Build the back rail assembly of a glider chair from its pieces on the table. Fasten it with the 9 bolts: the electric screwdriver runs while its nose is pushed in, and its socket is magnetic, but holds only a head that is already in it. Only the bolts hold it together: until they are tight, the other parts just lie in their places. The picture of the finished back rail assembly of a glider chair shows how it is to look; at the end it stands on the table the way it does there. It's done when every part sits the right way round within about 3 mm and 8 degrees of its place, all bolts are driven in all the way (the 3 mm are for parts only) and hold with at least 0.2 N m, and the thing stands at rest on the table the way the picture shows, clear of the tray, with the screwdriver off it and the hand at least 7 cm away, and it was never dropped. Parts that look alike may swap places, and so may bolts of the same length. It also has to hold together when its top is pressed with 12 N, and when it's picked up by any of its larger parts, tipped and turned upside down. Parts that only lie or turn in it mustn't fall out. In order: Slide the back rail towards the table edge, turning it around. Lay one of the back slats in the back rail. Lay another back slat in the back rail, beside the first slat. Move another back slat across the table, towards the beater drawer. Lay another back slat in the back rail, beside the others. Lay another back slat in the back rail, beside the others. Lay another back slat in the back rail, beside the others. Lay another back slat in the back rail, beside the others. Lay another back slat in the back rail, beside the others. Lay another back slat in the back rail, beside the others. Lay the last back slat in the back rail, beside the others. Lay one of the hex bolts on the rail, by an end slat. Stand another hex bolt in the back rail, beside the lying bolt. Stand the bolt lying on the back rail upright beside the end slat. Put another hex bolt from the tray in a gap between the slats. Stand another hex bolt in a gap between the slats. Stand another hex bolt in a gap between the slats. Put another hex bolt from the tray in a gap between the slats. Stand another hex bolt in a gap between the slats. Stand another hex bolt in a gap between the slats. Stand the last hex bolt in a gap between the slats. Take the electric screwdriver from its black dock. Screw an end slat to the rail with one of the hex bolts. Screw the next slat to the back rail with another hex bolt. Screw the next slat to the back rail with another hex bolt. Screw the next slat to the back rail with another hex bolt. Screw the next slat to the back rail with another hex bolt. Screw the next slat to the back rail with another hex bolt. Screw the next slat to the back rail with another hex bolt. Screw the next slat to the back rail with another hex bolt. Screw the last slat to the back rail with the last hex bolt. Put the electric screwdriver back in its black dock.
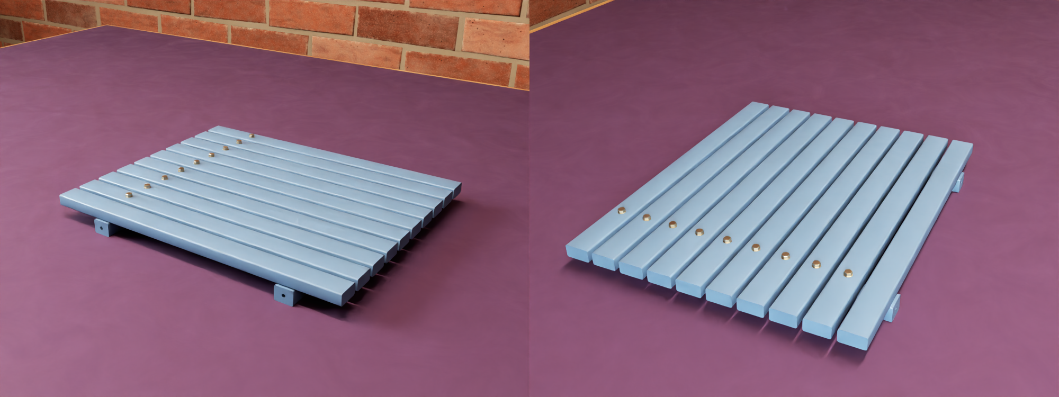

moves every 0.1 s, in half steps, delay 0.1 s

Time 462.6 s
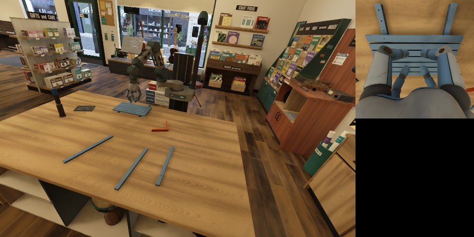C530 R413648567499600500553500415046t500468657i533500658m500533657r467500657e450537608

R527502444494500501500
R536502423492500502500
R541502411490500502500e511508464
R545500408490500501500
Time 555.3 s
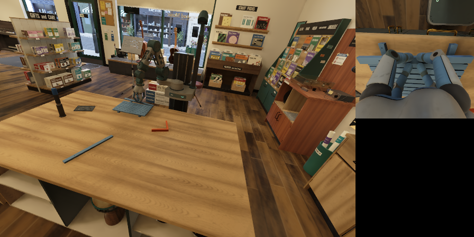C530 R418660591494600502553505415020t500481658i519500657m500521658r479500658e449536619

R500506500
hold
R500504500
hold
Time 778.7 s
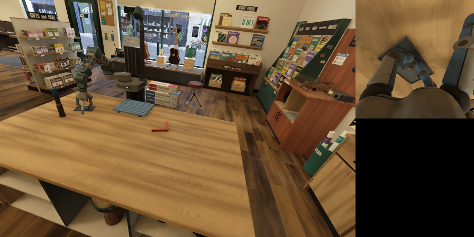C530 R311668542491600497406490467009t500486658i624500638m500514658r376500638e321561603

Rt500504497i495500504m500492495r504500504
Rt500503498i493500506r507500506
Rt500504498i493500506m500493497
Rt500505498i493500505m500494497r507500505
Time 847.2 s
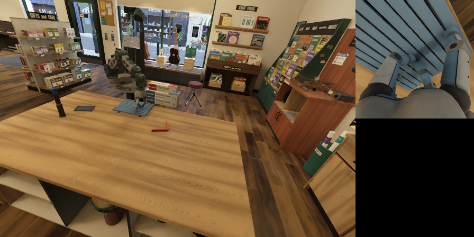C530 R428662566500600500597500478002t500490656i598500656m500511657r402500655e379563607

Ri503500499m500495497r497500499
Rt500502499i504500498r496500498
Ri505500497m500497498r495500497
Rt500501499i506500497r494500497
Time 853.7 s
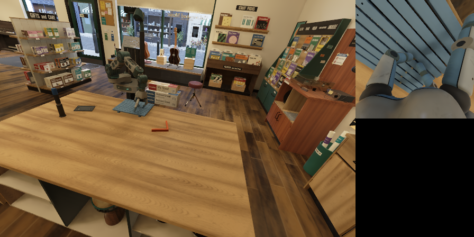C530 R428662566491600502597509477018t500481657i624500638m500518657r376500638e385564605

hold
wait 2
R500504500t500504500m500497501
Rm500496501
Rt500504500m500496500
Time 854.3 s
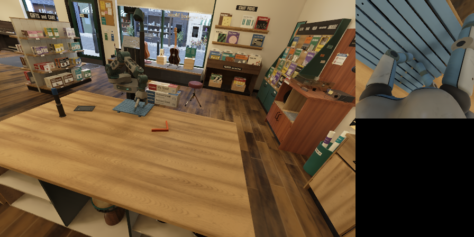C530 R428662565491600502597510477016t500482657i624500638m500517657r376500638e385564605

Rt500501500m500499500
Rt500503499i499500501m500495498r501500501
Rt500506497i496500504m500491495r504500504
Rt500508496i493500506m500488494r507500506
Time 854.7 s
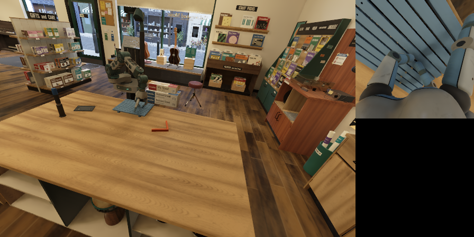C530 R428663566490600502597510477005t500487657i624500638m500511656r376500639e385564605

Rt500506497i493500506r507500506
Ri493500505r507500505
Ri493500505r507500505
Ri493500505r507500505
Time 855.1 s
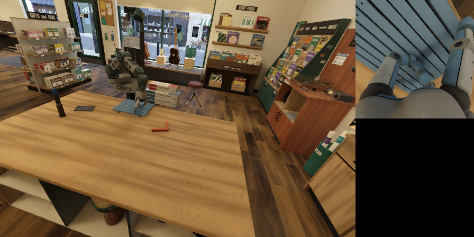C530 R428663565490600502597510477000t500491655i615500645m500506654r385500646e385564605

Rt500504498i493500505r507500505
Ri493500505r507500505
Ri493500504r507500504
Ri495500503r504500502
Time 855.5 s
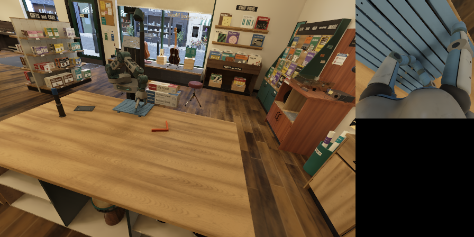C530 R428663565490600502597510477000t500491655i607500651m500506654r393500651e385564605

Ri496500502
Ri496500502r503500502
Rr504500502
Ri496500502
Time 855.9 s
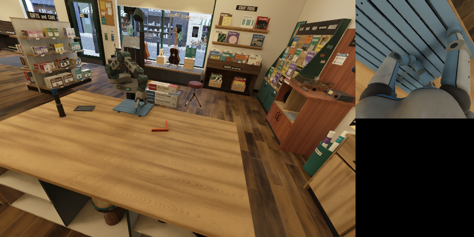C530 R428663565490600502597510477000t500491655i601500654m500506654r398500654e385564605

Rr501500500
Ri497500501r502500500
Rr502500501
Rr503500501
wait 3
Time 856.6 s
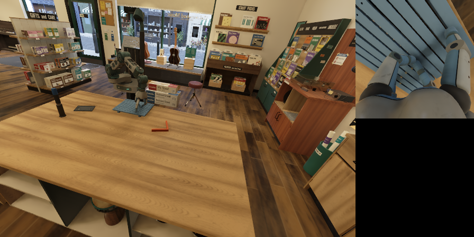C530 R428663565490600502597510477000t500491655i598500656m500506654r403500656e385564605

hold
Ri501500500m500495497r499500500
Rt500499500i509500495m500500499r491500495
Rt500494502i515500491m500508503r480500489
Rt500491503i523500485m500512504r482500489
Rt500493502r486500490
Ri512500491m500507502r490500492
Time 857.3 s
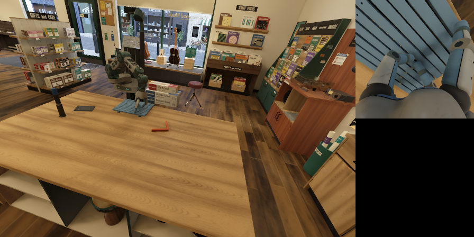C530 R428663565490600502597510477010t500484657i616500645m500512656r385500646e385564605

Rm500507502
Rm500507502r495500495
hold
R500500500m500507503
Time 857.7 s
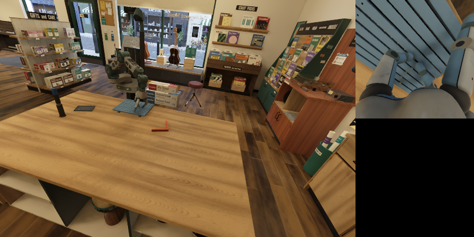C530 R428663565490600502597510477016t500482657i623500639m500516656r377500639e385564605

R500498500
R500494500m500506503
R498488499500500498500
R494484491499500496500m500502501
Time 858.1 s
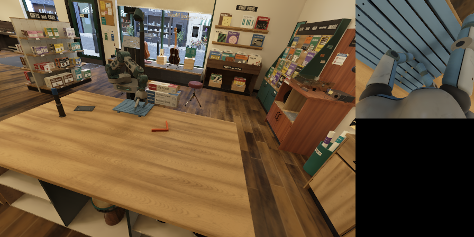C530 R428661565491600502597509477021t500482657i624500639m500522659r376500638e384564605

R490482484498500492500m500498499
R486482477498500490500m500497498
R485484473498500490500m500497499
R488488478498500492500
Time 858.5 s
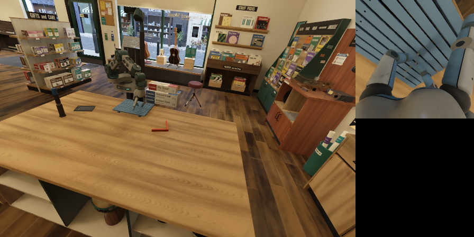C530 R425657561497600500597503477019t500482657i624500639m500520658r376500638e379562605

R492492485499500494500
Rm500499500
hold
hold
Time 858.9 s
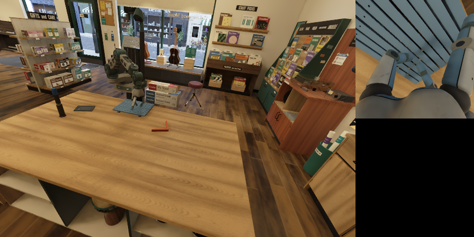C530 R424656559500600500597500477018t500482657i624500639m500519658r376500638e377561605

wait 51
R496500499500502500500
R483500496500506500500
R465500491500510500500
R441498480500516500500
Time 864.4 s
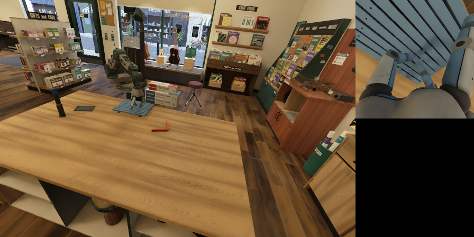C530 R422657559500600500597500475018t500482657i624500639m500519658r376500638e376561605

R423498472500524500500e450498498
R408500470500528500500
R402500471500528500500
R400500474500530500500
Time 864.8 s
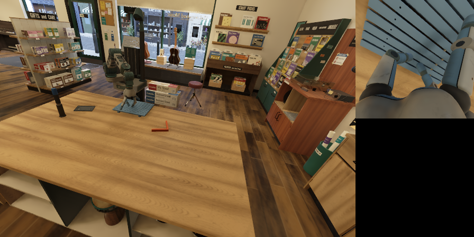C530 R405656553500600500591500458018t500482657i624500639m500519658r376500638e367560604

R400498474500530500500
R399496478500528500500
R398496481500528500500
R399498483500528500500
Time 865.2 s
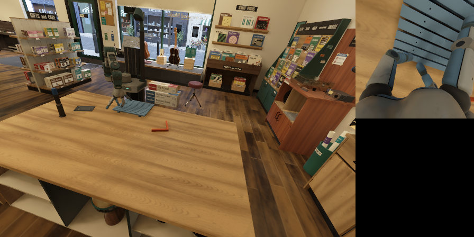C530 R381656547500600500578500437018t500482657i624500639m500519658r376500638e352557605

R397500483500528500500
R399498485500528500500
R400498488500528502500e450504505
R399498493500528502500
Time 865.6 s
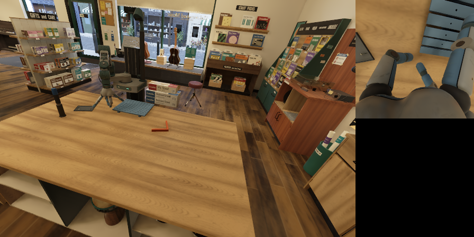C530 R359656544500600500563500422018t500482657i624500639m500519658r376500638e341557605

R398500495500528500500
R398500495500528500500
R398498497500528500500
R398500497500528500500
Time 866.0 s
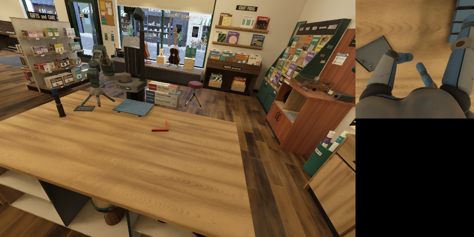C530 R340655543500600500548500412018t500482657i624500639m500519658r376500638e333557606

R398502497500528500500
R397502500500528500500
R398500505500528502500
R397500510500528502500e455514509
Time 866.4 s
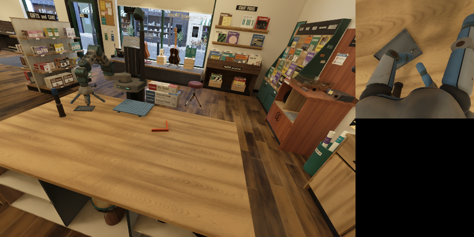C530 R315656544500600500526500403018t500482657i624500639m500519658r376500638e320558607

R397502510500528500500
R399502507498528500500
R409504507498526500500
R431514505500520502500
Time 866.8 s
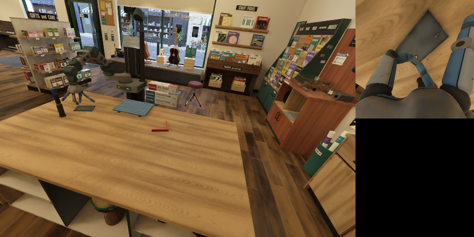C530 R294656546500600500506500400018t500482657i624500639m500519658r376500638e310561609

R452520504500514502500
R476520502
R490516502
hold
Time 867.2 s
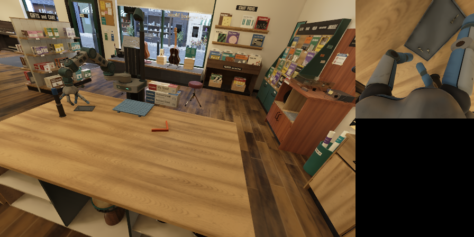C530 R287660546500600500499500400018t500482657i624500639m500519658r376500638e307563608

R500502500500500500500
hold
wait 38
R508504498502500500500
R518510497506500500500
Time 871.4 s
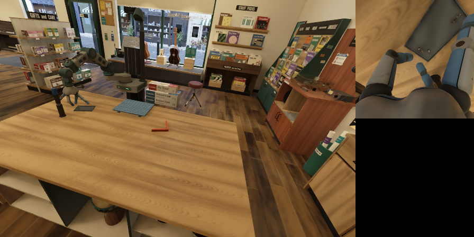C530 R287661546500600500499500400018t500482657i624500639m500519658r376500638e307563608

R528518495513500501500
R530522496515500500500
R524522498510502499500
R513518501
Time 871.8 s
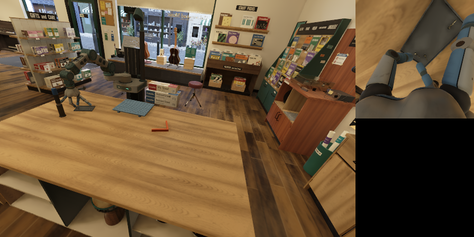C530 R292664546500600509499509400018t500482657i624500639m500519658r376500638e310567601

R504512501
R502508500
hold
R500502500
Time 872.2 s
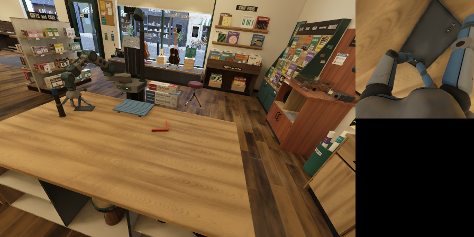C530 R294667546500600510498510400018t500482657i624500639m500519658r376500638e310568601

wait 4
R500502500
R498506499
R498506499
R500504500
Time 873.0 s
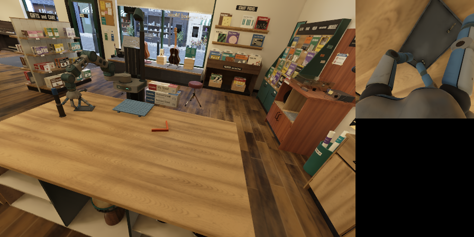C530 R293668546500600509498509400017t500482657i624500639m500518657r376500638e310568600

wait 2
Rm500502501
hold
Rm500503501
hold
Rt500504500m500497501
Rt500505500
Rt500505500m500496500
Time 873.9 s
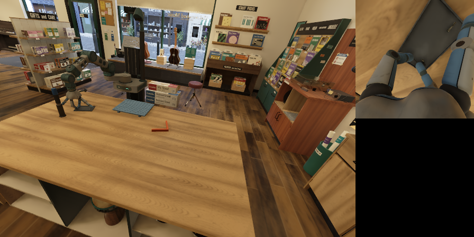C530 R293668545500600509498509400014t500484657i624500639m500516657r376500638e310568600

Rt500502499m500497499
Rt500504497i499500501m500493496r502500502
Ri496500503r504500504
Rt500504498i495500504r505500505
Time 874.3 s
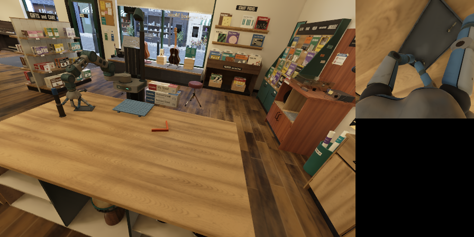C530 R293668546500600509498509400005t500488656i623500639m500512656r377500639e310568600

Ri494500505m500494498r505500504
Rt500503499i493500505m500493497r505500504
Rt500504499i493500505m500492496r505500504
Rt500504498i493500505m500491495r507500505
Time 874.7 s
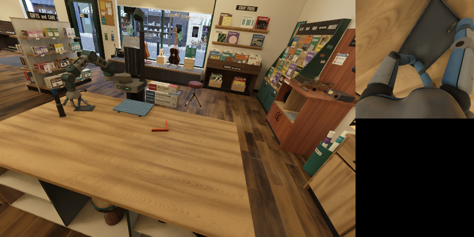C530 R293668546500600509498509400003t500489655i615500645m500511656r383500644e310568600

Rt500505497i493500505m500490494r507500505
Ri493500505r507500505
Ri493500504r507500504
Rt500505498i493500504r505500503
